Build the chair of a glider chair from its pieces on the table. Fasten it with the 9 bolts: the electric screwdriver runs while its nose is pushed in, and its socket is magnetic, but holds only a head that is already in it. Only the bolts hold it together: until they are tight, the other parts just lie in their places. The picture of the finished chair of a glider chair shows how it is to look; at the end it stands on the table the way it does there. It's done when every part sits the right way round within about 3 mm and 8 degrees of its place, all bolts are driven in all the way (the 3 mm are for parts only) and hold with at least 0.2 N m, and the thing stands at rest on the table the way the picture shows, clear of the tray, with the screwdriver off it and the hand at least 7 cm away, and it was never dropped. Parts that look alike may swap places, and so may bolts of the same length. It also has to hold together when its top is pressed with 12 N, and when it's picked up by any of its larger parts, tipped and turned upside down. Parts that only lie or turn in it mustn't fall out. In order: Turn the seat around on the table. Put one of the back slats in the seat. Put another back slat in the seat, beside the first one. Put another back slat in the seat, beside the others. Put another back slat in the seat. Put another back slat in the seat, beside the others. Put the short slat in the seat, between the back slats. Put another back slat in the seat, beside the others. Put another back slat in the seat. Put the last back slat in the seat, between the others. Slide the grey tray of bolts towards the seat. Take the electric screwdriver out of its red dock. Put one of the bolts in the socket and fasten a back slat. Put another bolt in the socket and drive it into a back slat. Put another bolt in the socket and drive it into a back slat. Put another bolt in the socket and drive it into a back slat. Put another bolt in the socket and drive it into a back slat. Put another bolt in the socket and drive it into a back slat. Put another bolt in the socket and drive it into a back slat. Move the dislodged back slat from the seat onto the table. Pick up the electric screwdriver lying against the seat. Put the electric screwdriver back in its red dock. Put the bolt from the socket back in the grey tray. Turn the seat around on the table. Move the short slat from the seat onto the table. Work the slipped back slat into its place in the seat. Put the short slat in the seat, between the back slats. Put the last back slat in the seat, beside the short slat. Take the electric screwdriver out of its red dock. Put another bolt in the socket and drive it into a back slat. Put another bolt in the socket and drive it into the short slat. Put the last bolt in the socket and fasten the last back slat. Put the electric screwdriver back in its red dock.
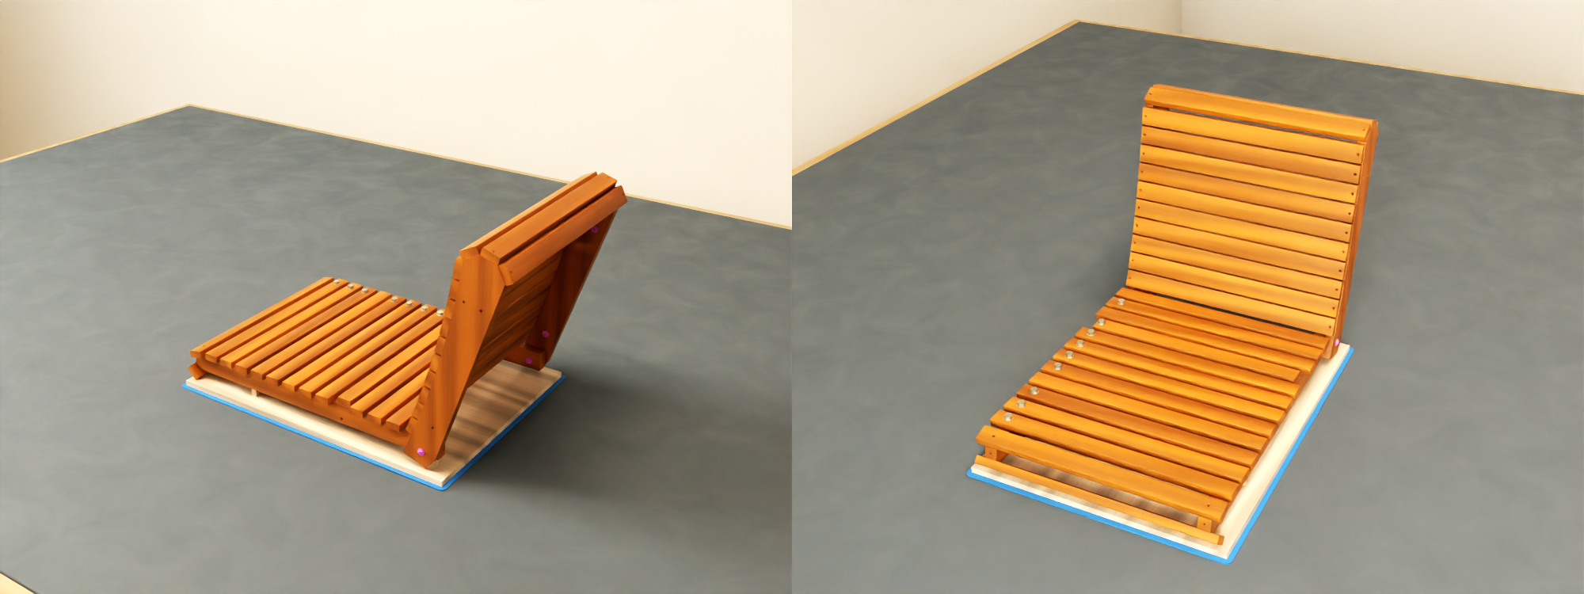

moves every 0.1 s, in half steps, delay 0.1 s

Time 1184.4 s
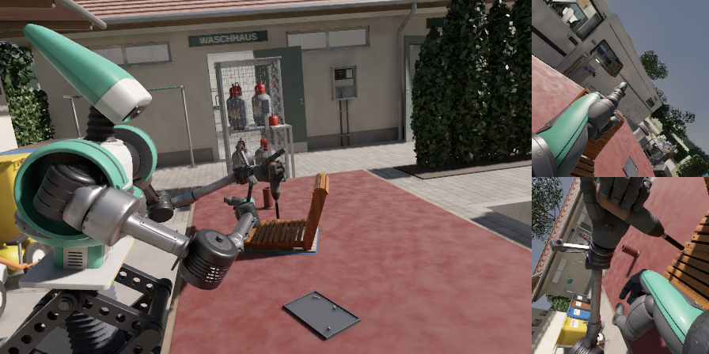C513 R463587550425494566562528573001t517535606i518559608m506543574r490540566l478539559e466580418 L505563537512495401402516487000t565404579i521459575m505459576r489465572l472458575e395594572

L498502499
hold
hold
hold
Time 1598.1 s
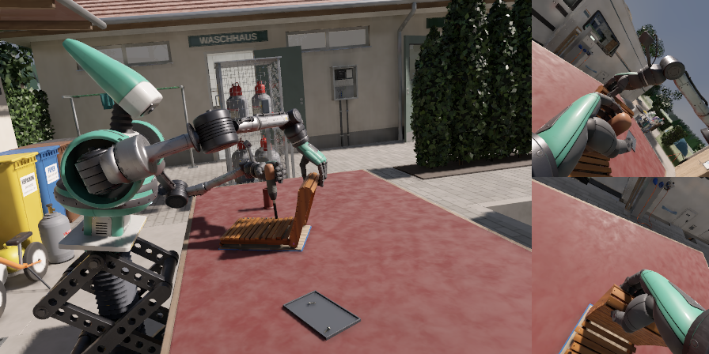C513 R534576546479596516594525476018t515528623i520565624m504557623r488562620l472585610e470521475 L499568556490500400401506510044t515483625i521424625m504423625r488423622l473421609e400596618

Rm500491497 Lt500499500
Ri500476491 Lt500495500i500505500m500504500r500505500l500504500
R503490499
Ri502477492r500498500 Lt500495500m500504500r500505500l500504500
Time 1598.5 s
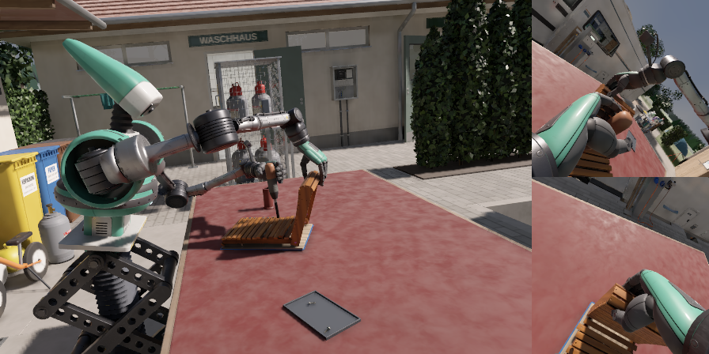C513 R535576546478596517594526477014t515531623i518564624m504555623r488560620l472584610e470521475 L500568556490500400401505510042t515482625i521425625m504424625r488424622l473422609e400596618

R503492499 Lt500495500i500504500m500504500r500505500l500504500
Rr500498500 Lt500495500i500504500m500504500r500505500l499504500
Rr500498500 Lt500495499i500504500m500504500r500505500
Rt505538480i499480493m500497499 Lt500495499i500504500m500504500r500506500l499505500
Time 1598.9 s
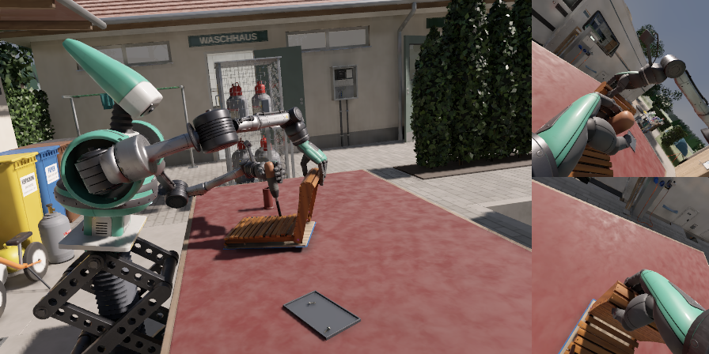C513 R535575546478596517594526476006t516534622i520559623m504549621r488559620l472584610e470521475 L500568556490499400401506509030t515475625i521431625m504430625r488430622l473424609e400596618

Rt505539479r500498500 Lt500496500i500504500m500504500r500506500l499505500
Rt506539479r500497499 Li500504500m500504500r500507499l500506500
Lt500498500i500504500m500504500r500508499
Rt506542478i503480493m501495498l501500500 Lt500496500i500504500m500504500r500508499
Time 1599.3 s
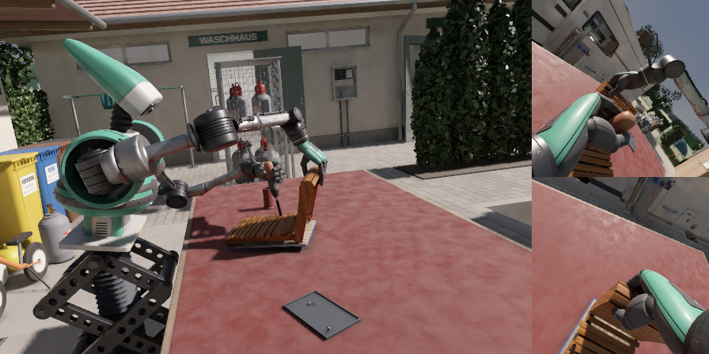C513 R535575546478596517594525476007t515532623i517558623m504549621r488557620l472584610e470521475 L500568556490499400401506510021t515471624i521436625m504434625r488433623l473426609e400596618

Rt505541478r500499500 Lt500495500i500505500m500504500r500509498
Li500505500m500504500r500504498l499501500
Lt500493499i500505500m500504500
Rt504542477m500497499r500499500 Lt500492499i500501499m500504500
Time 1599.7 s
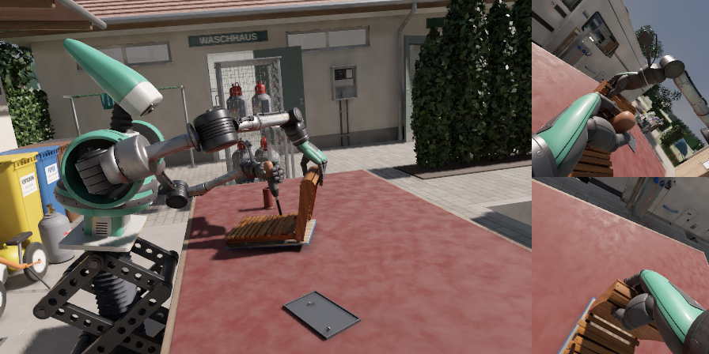C513 R535575546478596516594526476003t517533623i523555623m505546620r488555619l472584610e470521475 L500568556490499400401507510018t515472625i521439626m504439625r488435623l473427609e400596618

Ri496481492 L497500501501500503500t500496499m500505500l500501500
Rt505541478r500499500 Lt501497499m500505500l500501500
Rt505542477i496485494 L499502502t501498499m500506499r500503499l500501500
Ri496483493r500499500 Li499500500m500507499
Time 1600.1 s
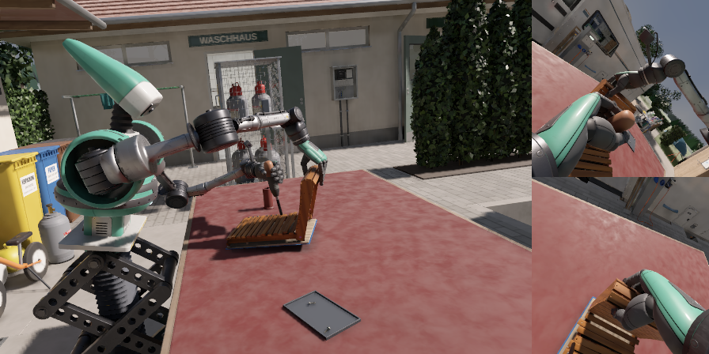C513 R535575546477596517593527476002t516533623i524554622m504545620r488555619l472584610e470521475 L500568556490499401401506510014t514469625i522438625m504442626r488435622l472425609e400596618

L498500503t501490497i499504499m500504498r500503499
Lt503474490i499513495m501508495r500505498
Rr500498500 L498500503t506459479i499521491m501513492r500507497l500502500
Lt506460478i499522490m501513493
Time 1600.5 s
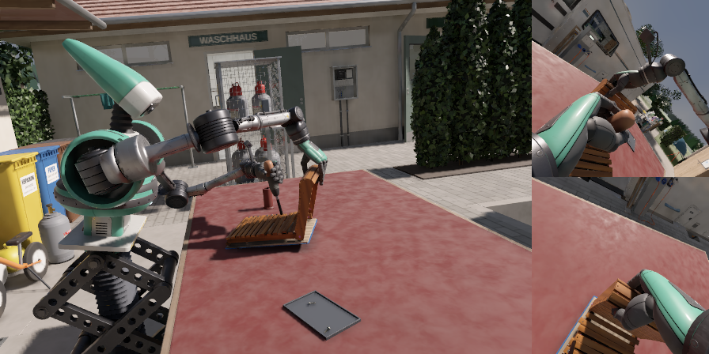C513 R535575546476596517593527477000t516533623i517551621m504546621r488554620l471584610e470521475 L500568556490499401401506510009t515465623i521439625m504444626r488435622l472424609e400596618

hold
Rr500498499 Lr501506498
hold
Lt506466481i501521492
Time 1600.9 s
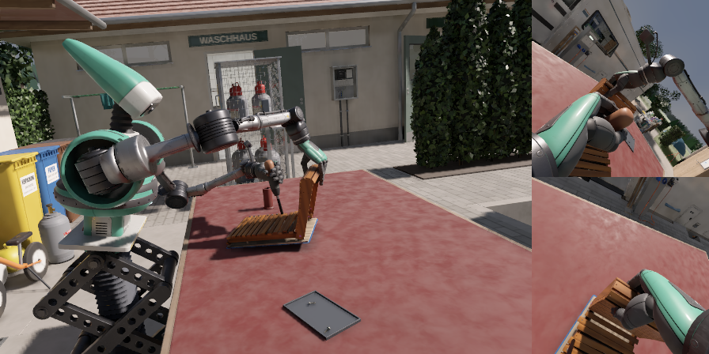C513 R535575546476596517593528477001t517533623i517552622m504546621r488553620l471584610e470522476 L499568556490498401401506510002t514460621i519441623m505445624r487437621l472424609e400596618

Rr500499500
Lt506468482r500504499
Ri502483493
Rr500499500
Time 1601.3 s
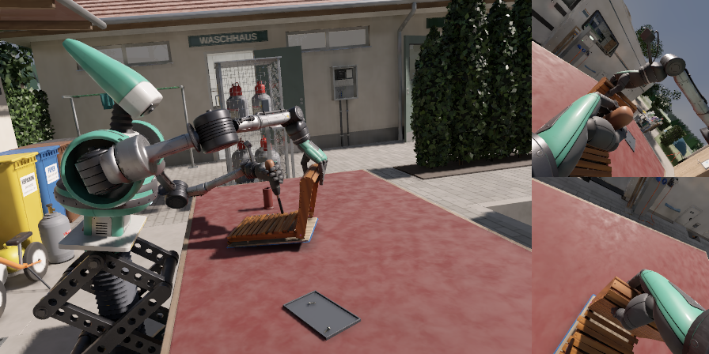C513 R535575546476596517593527477000t517534623i518552622m504546621r488552619l471584610e470521475 L500568556490499401401506510002t515461621i524440624m506446624r488438621l473423609e400596618

Rt504542477i501485494
Lt505469483i495518493r500503499
Rr500499500
Rm501496499 Ll500504500
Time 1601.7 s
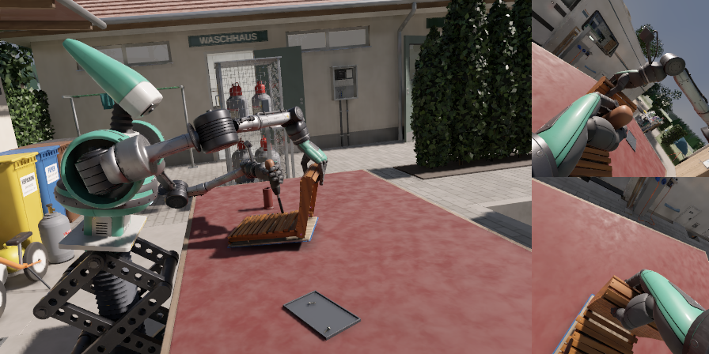C513 R535575546476596517593527477000t517533623i521551622m504546621r488552619l472584610e470521476 L500568556490500401401507510000t516457620i524443623m505448623r488440620l472424609e400596618

Rr500499500 Li499521492l501504500
Lt503472485
Rt505544476i499484493m500497498 Lt502474485
Rr500499500
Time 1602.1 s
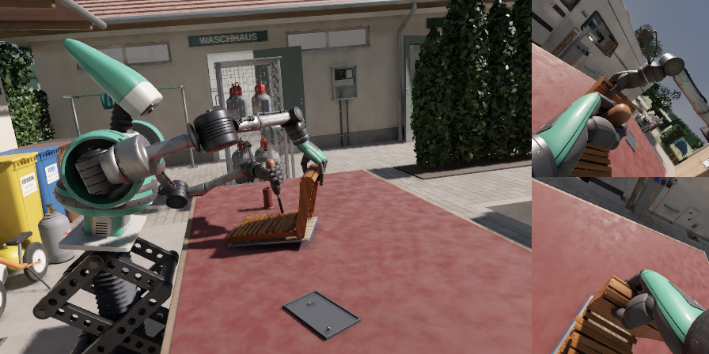C513 R535575546477596517594527477000t517533624i521551622m505545621r488551620l472584610e470521475 L500568556490500401401507510000t519454619i522441624m505450623r488441620l473424609e400596618

L498498503t502473485
Ri501484493r500499500
Rm500496498 Lt502477488
Ri501485494r500498500 Lr500501500
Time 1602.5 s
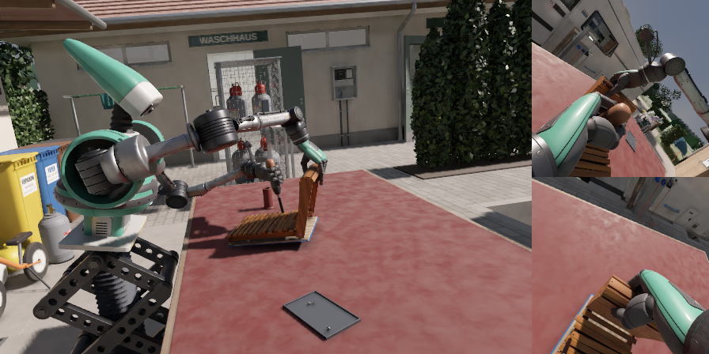C513 R535575546477596517594527477000t517533624i519551621m504545621r488551620l472584610e470521475 L500568556490500401401507510000t518452617i524441624m505451622r488442620l473422608e400596618

Lt502480490m500505497
Lt502480492l499505501
Rt504545476i499484493r501497499 Lr500502500
hold
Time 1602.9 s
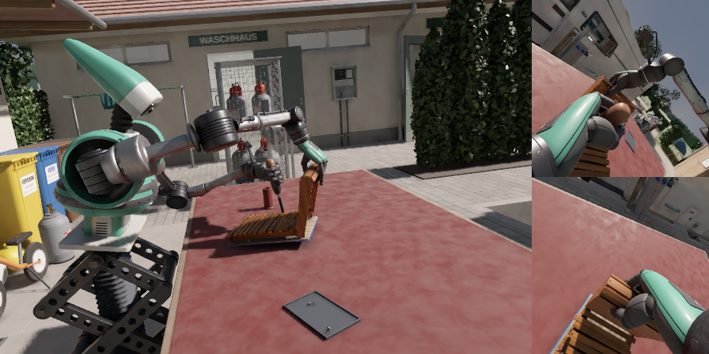C513 R535575546476596517593527477000t517533624i521550622m504544621r488550620l471584610e470521476 L500568556490499401401507510000t519449614i524441624m505454621r488443620l473422609e401596617

Ll500504500
Rt505545475 Lr500502500l500504500
Rt505546475m501496498
hold
